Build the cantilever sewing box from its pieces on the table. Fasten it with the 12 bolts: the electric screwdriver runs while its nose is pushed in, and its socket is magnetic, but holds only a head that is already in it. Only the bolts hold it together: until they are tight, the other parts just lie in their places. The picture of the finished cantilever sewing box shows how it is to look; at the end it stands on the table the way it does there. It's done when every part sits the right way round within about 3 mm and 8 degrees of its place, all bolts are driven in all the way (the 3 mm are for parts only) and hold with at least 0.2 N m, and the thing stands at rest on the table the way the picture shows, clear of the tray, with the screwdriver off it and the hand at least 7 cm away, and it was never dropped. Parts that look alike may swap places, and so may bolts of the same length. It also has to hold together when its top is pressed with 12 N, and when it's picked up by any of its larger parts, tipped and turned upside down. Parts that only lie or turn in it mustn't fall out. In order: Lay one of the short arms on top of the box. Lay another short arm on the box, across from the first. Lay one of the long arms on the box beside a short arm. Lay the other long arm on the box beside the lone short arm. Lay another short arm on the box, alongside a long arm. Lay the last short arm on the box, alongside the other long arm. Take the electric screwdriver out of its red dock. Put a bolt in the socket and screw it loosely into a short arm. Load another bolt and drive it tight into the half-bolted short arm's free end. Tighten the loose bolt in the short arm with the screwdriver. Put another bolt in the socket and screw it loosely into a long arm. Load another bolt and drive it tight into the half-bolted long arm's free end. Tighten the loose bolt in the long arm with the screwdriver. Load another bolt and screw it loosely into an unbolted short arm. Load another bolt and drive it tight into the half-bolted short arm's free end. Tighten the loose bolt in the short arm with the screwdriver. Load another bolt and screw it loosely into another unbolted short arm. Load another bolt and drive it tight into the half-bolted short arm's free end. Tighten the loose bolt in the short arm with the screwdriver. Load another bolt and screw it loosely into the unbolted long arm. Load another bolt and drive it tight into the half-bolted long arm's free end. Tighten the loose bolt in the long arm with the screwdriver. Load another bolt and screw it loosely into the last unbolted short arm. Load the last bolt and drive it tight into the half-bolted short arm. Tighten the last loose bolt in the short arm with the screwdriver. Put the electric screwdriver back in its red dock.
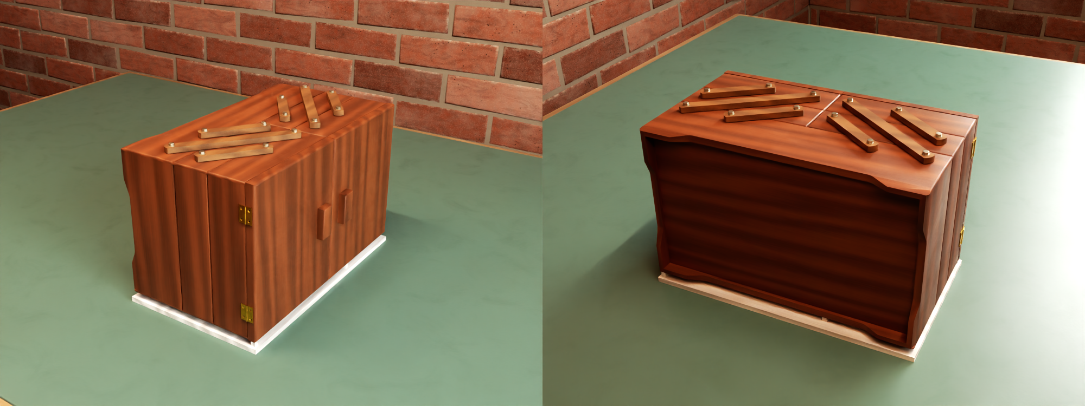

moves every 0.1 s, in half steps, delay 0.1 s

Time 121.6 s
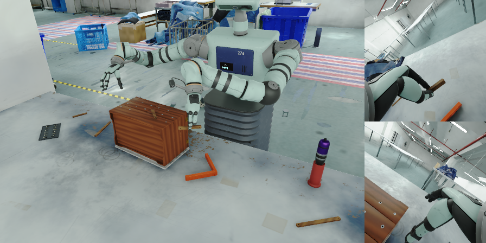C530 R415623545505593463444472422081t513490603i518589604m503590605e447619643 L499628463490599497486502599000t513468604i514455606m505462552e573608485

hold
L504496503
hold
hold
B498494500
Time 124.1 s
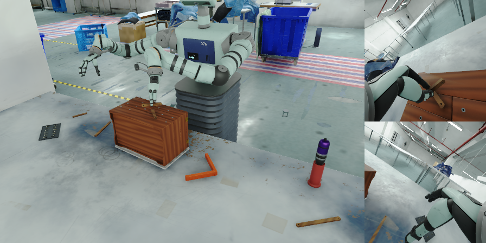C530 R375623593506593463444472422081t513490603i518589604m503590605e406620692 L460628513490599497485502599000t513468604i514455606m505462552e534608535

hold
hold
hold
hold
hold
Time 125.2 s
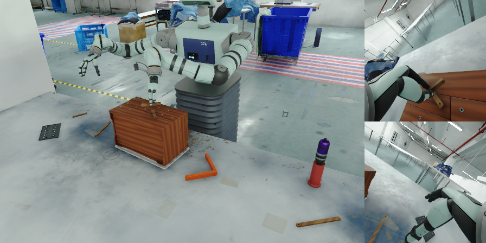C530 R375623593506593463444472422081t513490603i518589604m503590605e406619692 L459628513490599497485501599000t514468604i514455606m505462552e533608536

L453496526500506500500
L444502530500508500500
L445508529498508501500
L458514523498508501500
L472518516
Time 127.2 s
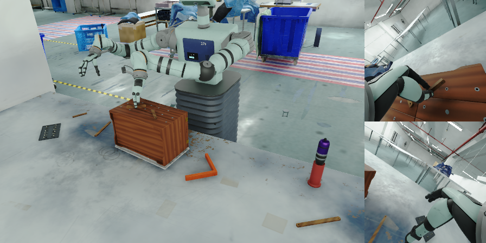C530 R375623593506593463444472422081t513490603i518589604m503590605e406619692 L442634521490600498493501600000t513468604i514455606m505462552e520606545

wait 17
Li501510496
L505500502500502500500t501492497i501509497
L505504502499504498500i501508497
L505508502499504498500t501493498
L504508504t501494498i501507498m500500501
L504508504500502500500
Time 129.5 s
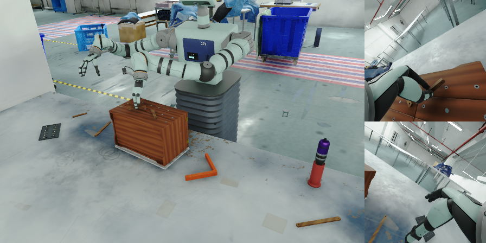C530 R375623593506593463444472422081t513490603i518589604m503590605e406619692 L442636521491600498496502600000t513468604i514455606m505462552e521608545

L504506503i501506498m500500502
L504502500
hold
Lt500494498
Lm500501501
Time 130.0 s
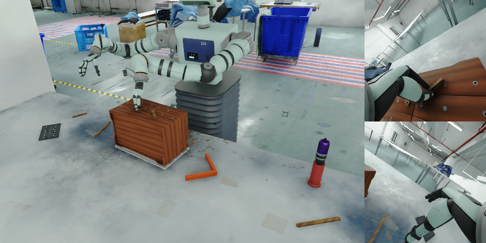C530 R375623593506593463444472422081t513490603i518589604m503590605e406619692 L443638522491600498496502600000t513469604i514454606m505463555e521608545

Lt500495498
hold
L504498503
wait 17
Lt500495499
L503496501
hold
hold
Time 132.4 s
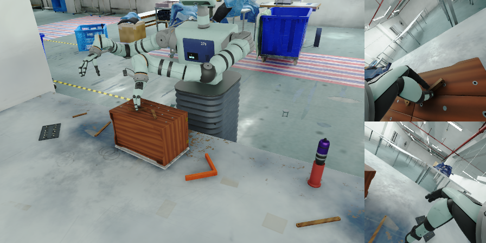C530 R375623593506593463444472422081t513490603i518589604m503590605e406619692 L442638522491600498496502600000t513469604i514455606m505463555e521608545

L501496502t501494498
Lt500497499i500503499
L503498501t500501500i500501500
Li500499500
Lt500502500i500498500
Lt500502500i500497500
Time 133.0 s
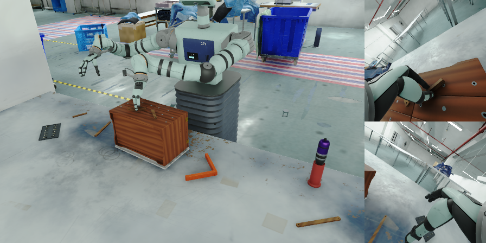C530 R375623593506593463444472422081t513490603i518589604m503590605e406619692 L442638522491600498496502600000t513470604i513454606m505463555e521608545

Lt500503500i499497500
Lt500504500i499493499m500500502
Lt500502500i499493499m500502503
Lm500502504
Li500498500m500501503
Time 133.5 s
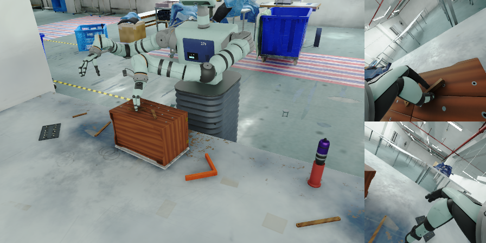C530 R375623593506593463444472422081t513490603i518589604m503590605e406619692 L442638522491600498496502600006t512474604i513447605m505464558e521608545

Li500501501
Lm500500502
Lm500500502
hold
Lm500499501
L504496503i500501499
L504492504m500499501
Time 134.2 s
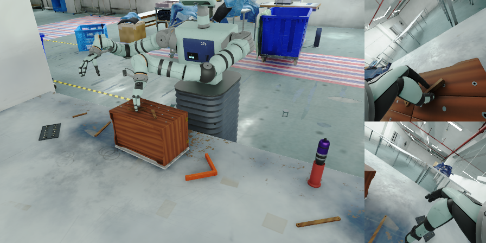C530 R375623593506593463444472422081t513490603i518589604m503590605e406619692 L442638522491600498496502600006t513474604i513447606m505464561e521608545

L504490509
L505490511
L505492511
L504492512
L503490510
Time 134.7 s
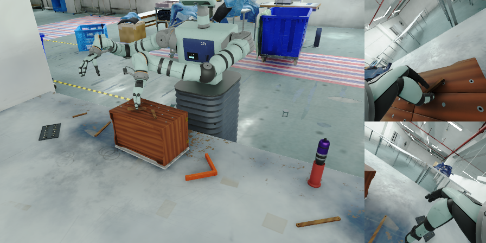C530 R375623593506593463444472422081t513490603i518589604m503590605e406619692 L442636524491600498496502600006t513474604i513448605m505464562e521608546

L503486505
L503486501
hold
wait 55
Rm500499500
Ri498500500m500484499
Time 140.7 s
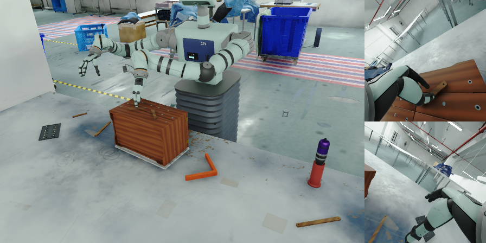C530 R375623593506593463444472422081t513490603i518589604m503589605e406619692 L442634524491600498496502600006t513474604i513448605m505464562e521608546

Ri497500500m500463488
Ri496500500m501452468
Ri497500500m502463463
Ri498500500m502482471
Rm501495487
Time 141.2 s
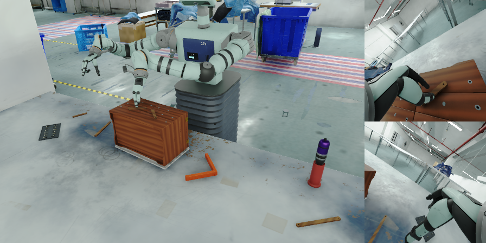C530 R375623593506593463444472422061t513490603i514589604m505538570e406619692 L442634524491600498496502600006t513474604i513448605m505464562e521608546

Rm500498494
Rm500500496
hold
hold
Rt500502500i500498500 L504496500
R504502498500504500500t500507501i500493501 L513494496
